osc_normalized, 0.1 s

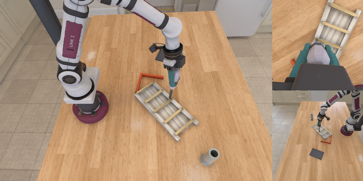R 399 42 929, 16 -11 -98, -57 -82 0, 33. Camera 282 -392 1489, -7 57 -82, 100 3 -6

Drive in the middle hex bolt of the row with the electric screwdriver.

[0.000, 0.000, 0.000, 0.000, 0.000, 0.000, 0.42]
